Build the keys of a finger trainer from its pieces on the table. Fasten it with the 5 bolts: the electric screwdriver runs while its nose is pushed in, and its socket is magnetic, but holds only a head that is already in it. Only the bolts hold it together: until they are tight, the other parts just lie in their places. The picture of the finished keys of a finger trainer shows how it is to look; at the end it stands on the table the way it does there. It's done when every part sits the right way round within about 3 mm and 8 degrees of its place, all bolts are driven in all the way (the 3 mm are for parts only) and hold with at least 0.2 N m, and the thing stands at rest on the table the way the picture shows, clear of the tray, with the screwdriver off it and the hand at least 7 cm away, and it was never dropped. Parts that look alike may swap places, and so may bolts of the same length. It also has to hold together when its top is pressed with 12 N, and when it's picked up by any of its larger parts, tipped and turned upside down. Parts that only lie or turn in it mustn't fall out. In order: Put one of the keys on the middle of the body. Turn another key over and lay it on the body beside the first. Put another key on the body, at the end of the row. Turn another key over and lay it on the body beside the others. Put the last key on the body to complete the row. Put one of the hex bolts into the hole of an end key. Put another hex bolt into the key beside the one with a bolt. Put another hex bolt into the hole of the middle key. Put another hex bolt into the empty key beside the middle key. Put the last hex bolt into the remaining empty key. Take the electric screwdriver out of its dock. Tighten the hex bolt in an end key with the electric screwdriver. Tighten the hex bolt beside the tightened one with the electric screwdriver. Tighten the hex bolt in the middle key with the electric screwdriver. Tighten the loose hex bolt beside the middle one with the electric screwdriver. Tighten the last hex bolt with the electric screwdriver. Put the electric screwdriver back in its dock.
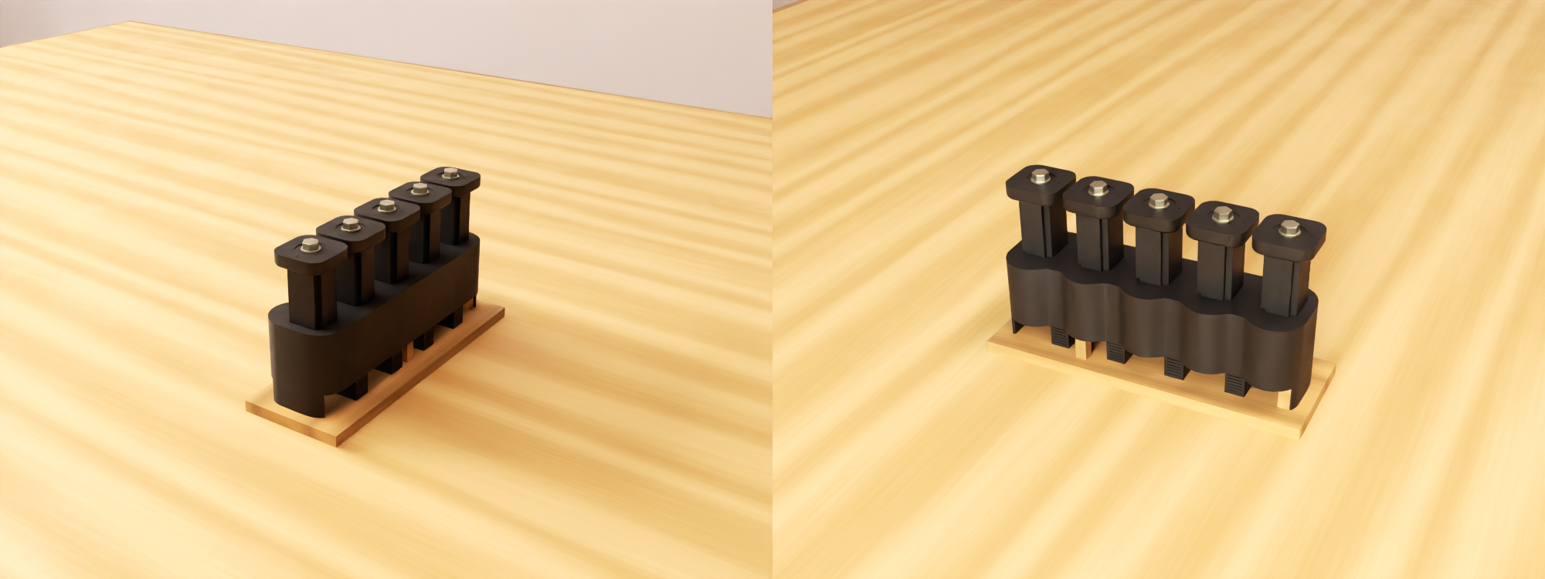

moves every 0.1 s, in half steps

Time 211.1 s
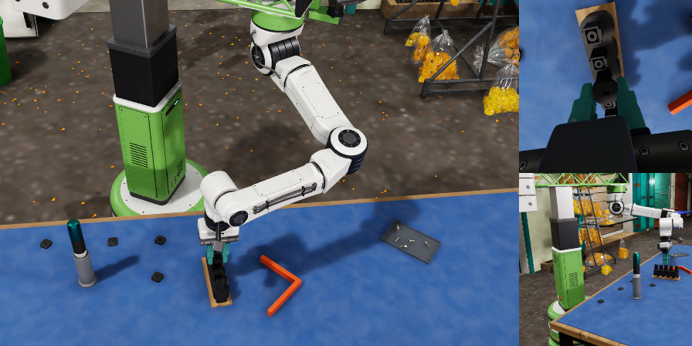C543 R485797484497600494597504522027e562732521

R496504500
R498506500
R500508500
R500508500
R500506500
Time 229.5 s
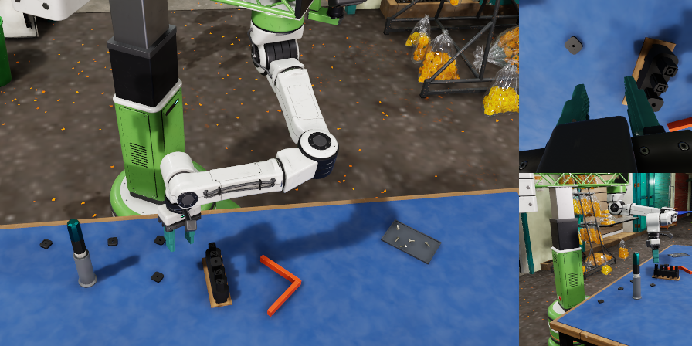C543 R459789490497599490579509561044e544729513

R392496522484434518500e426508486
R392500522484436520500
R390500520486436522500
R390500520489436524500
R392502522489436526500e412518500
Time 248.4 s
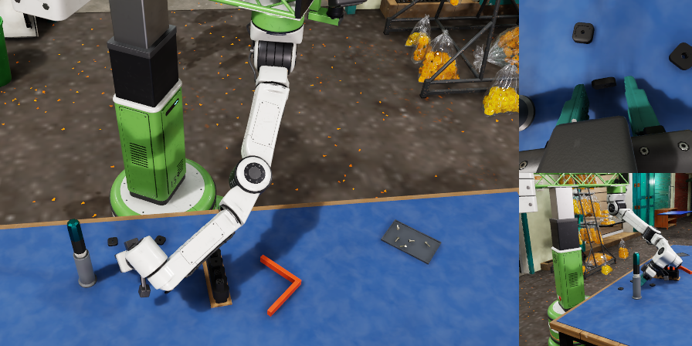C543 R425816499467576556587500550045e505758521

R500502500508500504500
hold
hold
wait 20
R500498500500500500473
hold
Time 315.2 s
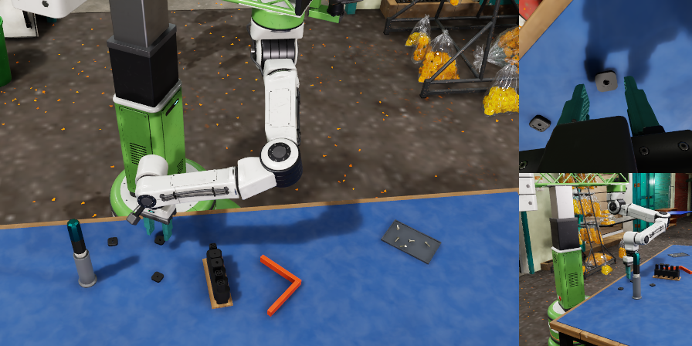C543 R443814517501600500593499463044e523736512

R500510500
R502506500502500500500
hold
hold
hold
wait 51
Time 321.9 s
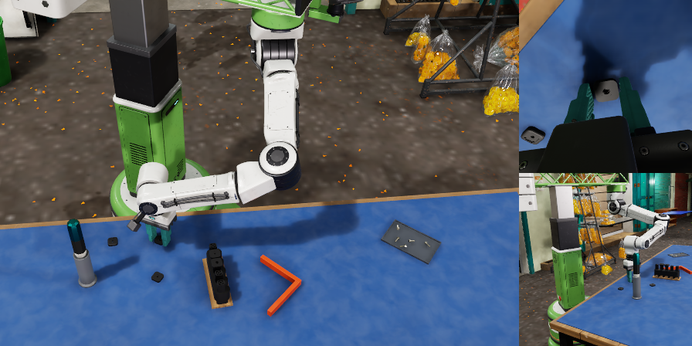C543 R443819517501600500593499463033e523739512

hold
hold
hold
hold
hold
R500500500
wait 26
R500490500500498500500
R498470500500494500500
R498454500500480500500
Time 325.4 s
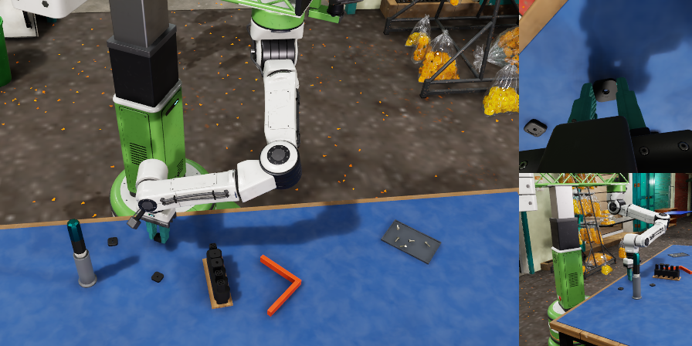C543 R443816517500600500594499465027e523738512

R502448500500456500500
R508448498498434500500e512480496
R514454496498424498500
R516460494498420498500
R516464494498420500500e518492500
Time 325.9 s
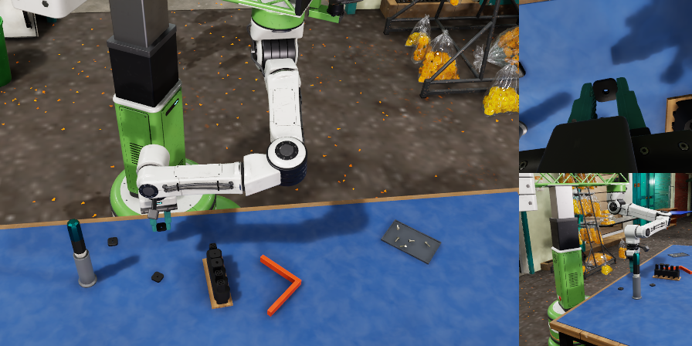C543 R446803516501600498596499529027e526734511

R518464492498420500500
R522466488498420500500
R524470487498418500500e524496501
R526472485498418500500
R528474485498420500500
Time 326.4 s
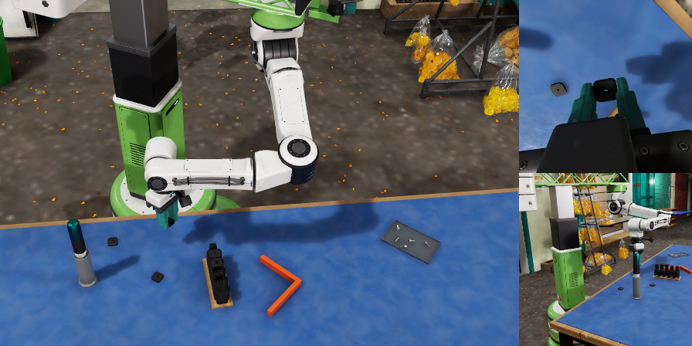C543 R452794512502600498551501586027e532733512

R530476485498420500500e528498503
R532478485496420500500
R534478483496420500500
R536482483496420500500
R536486483496420502500e532504509
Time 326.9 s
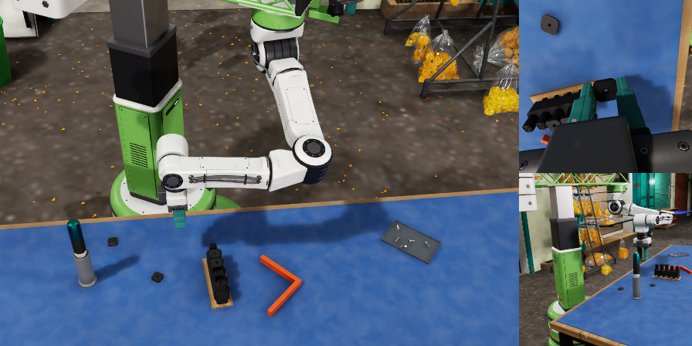C543 R461789508504600496480504598027e540734513

R536488483496420502500
R536490483496420502500
R536494483496420502500
R538496481496420502500e528510511
R536498481496420502500e530492507
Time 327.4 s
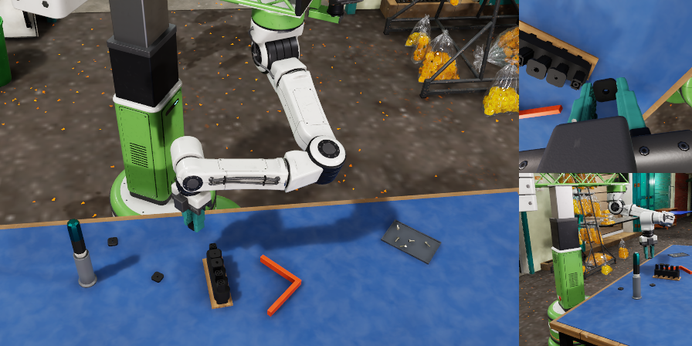C543 R471787503504600496419506559027e549737517

R536502483496420502500e530482507
R536506483494420502500
R534512483494422502500
R532518485496428502500e522522516
R528522485496442502500
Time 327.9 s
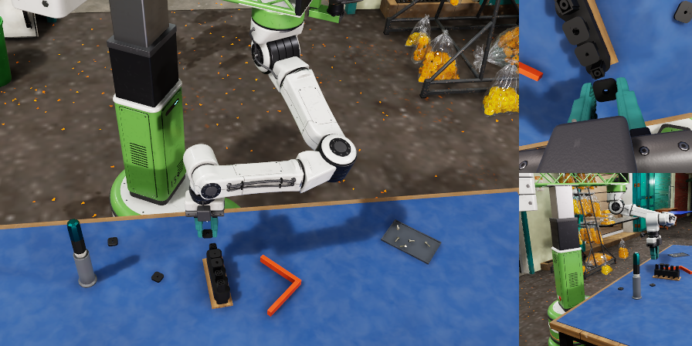C543 R480790499506600495400505493027e556738520

R520526490496460502500
R510526496498478500500
R504522500498490500500
R502516500500496500500
R500510500
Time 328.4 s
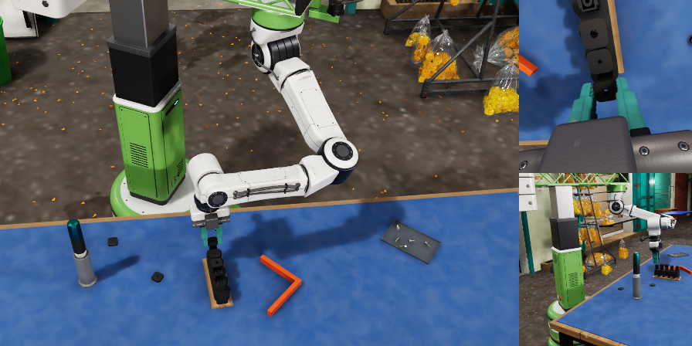C543 R482796498506600494403505478027e558742522

R500506500
R500504500
hold
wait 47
R500502500
R500506500
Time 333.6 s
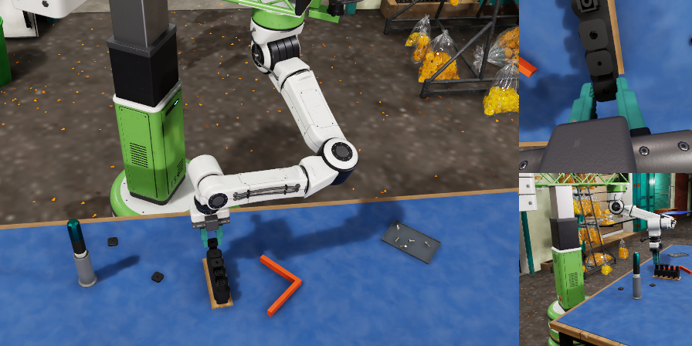C543 R482797498506600494403505478027e558743522

R500508500498500502500
R500506500
R500504500
R500504500
R502504500
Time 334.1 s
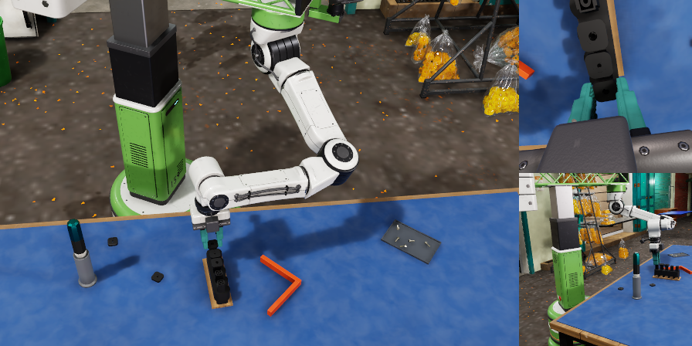C543 R482799498505600494402504478027e558744523

hold
R502502498
R504502498
R504502498502500504500
R502502500504500508500
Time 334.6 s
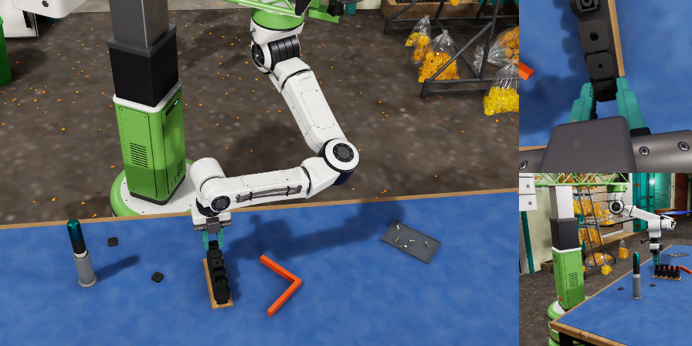C543 R482799498505600494402503478027e559745524

R500502500506500510500
R500502500506500510500
R500502500504500506500
hold
hold
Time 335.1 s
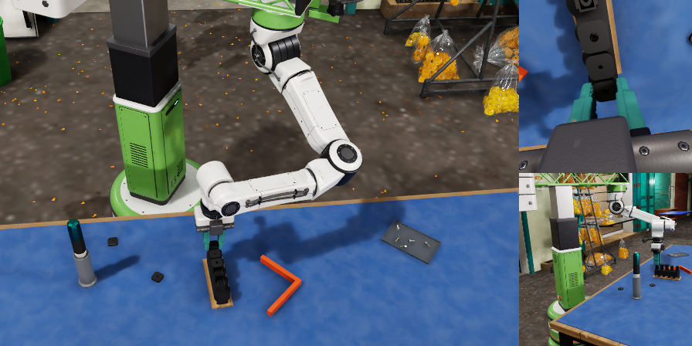C543 R482799498498600499402497478027e561747526

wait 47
R500502500500500500517
hold
hold
hold
hold
hold
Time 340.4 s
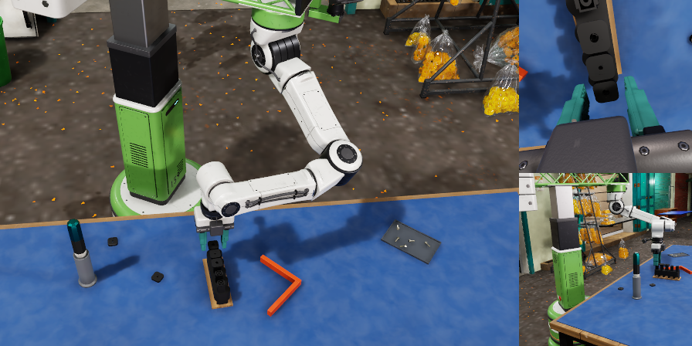C543 R482800498498600499402497478044e561747526

hold
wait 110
R500496502
R498480502e502484492
R488464504
R458464513492500498500
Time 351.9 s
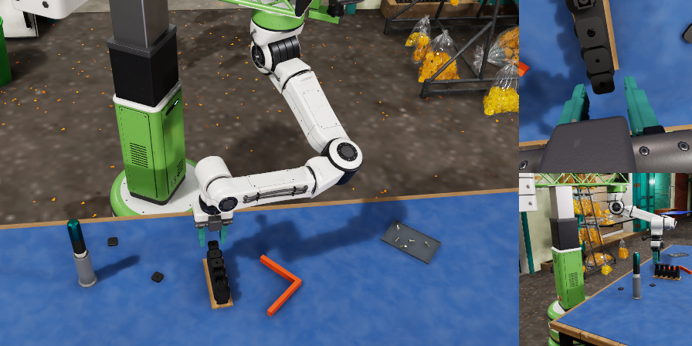C543 R481795498498600498402497478044e561745524

R428476520484500496500
R410490522478500494500
R404496520474500493500e407482460
R402498520472500493500
R400500520470500493500
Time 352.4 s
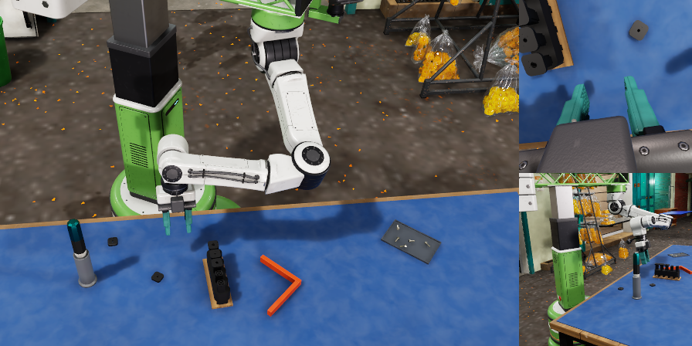C543 R457793504504597476402498479044e540741515

R400508522470500493500e382490479
R400514522470500493500
R400512522470502493500e372484497
R401512524470502493500e366466503
R402520522470500493500e364472515
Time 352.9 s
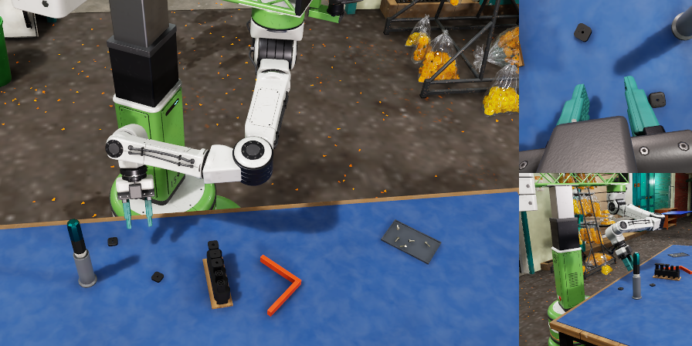C543 R430796510510586450402500479044e506736513

R406530520472500495500
R416538520474500495500
R432542517476500495500e405516542
R454548511484502496500
R474548505490502498500
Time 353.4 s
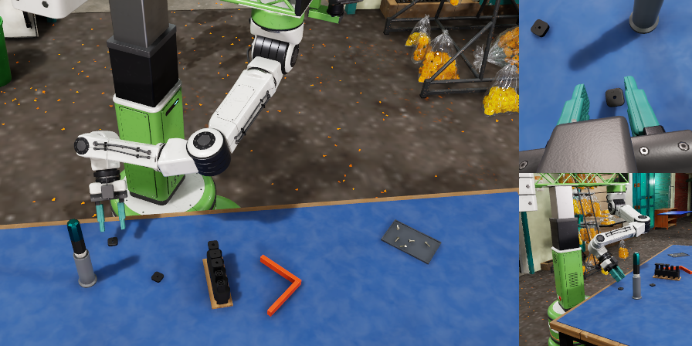C543 R412807514514574434402500479044e479739522

R490542502
R496532502
R500516500500500500500
hold
hold
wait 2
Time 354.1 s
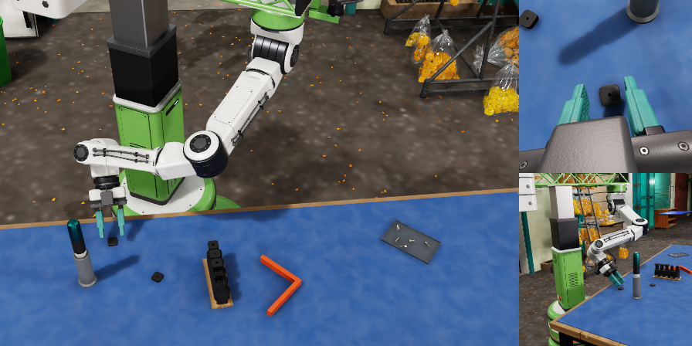C543 R411812514514573433402500479044e476743525

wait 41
R500500500
R498510500
R498522500
R498522500
R498512502e494500504
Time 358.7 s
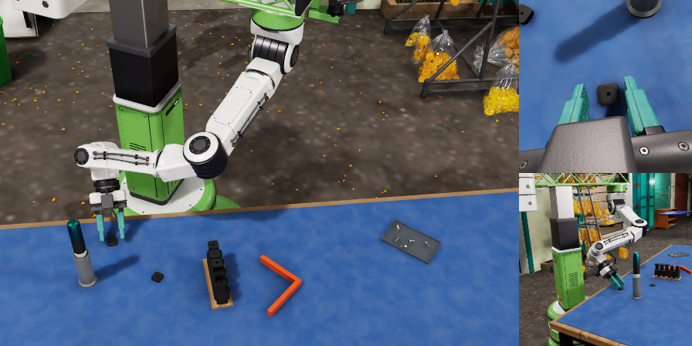C543 R411815514514573433402500479044e476745526

R498506502
R498502500
R500502498
hold
R500500500
R500500500500498500474
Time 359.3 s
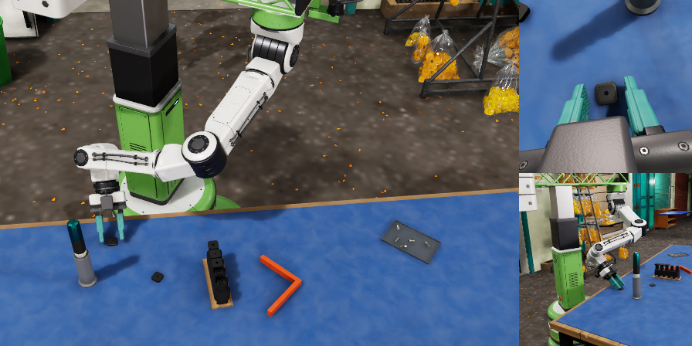C543 R411817514514573433402500480044e475744526

hold
hold
hold
hold
hold
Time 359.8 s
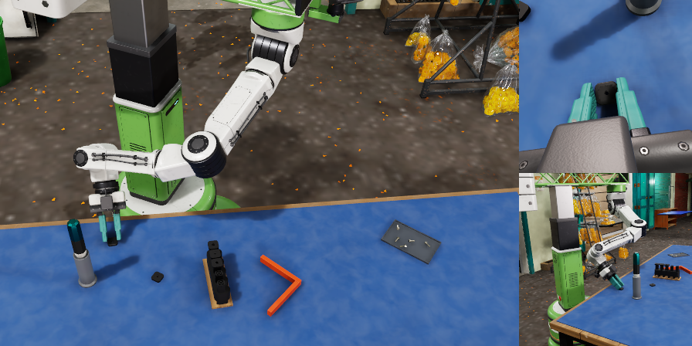C543 R411817514515573433402500479027e475745526

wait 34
R502492502
R506474502502502498500
R520462502504506492500
R546470503509518476500
R566482505517530458500e529468473
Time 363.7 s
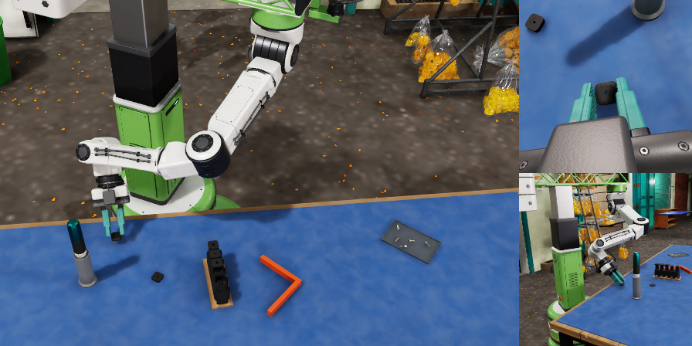C543 R416811515516574435401509485027e479741523

R570490506523538447500
R570494508527540443500e516458480
R572496508531542441500e512448482
R572496506533542443500
R574498506535544445500
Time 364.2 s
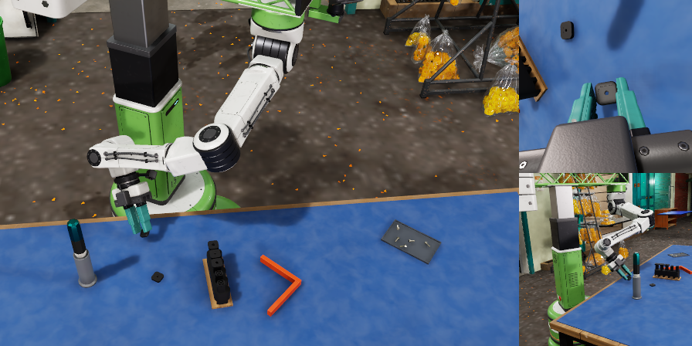C543 R434809516531577444420553528027e484730517

R576498506537544447500e526476485
R574496508537544449500
R574496508539542449500
R574498506541542451500
R572500506543542453500e526482489
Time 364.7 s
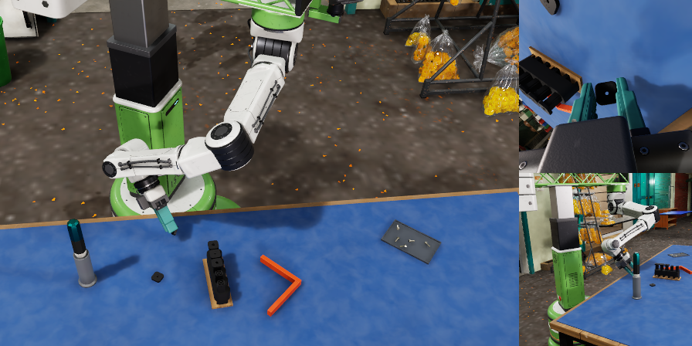C543 R454809518547576456469561572027e493725513

R572502508545542455500
R570504510547542457500
R570506508549542457500
R568506507549540459500e524494493
R562506503547536465500
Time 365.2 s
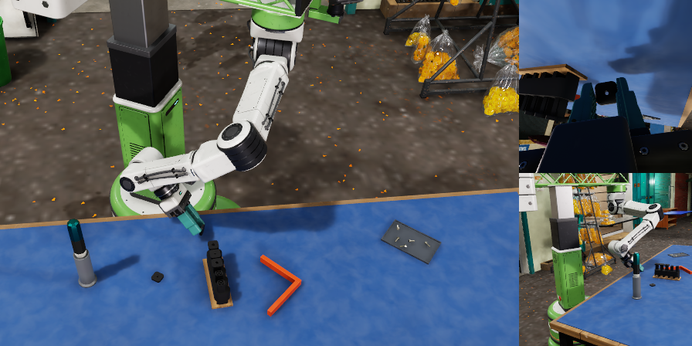C543 R473810520562571467520526594027e500723511

R554506503541528471500
R546512505530520479500
R536516505518512488500
R520520504e502508500
R506520502
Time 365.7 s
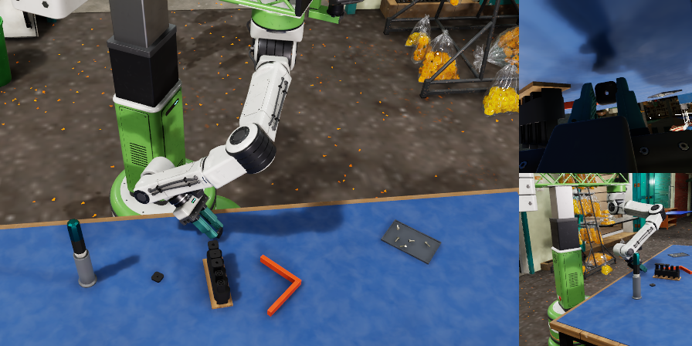C543 R484814521568568473538499592027e504724511

R500516500500500500500
R502510498
R502508500
hold
hold
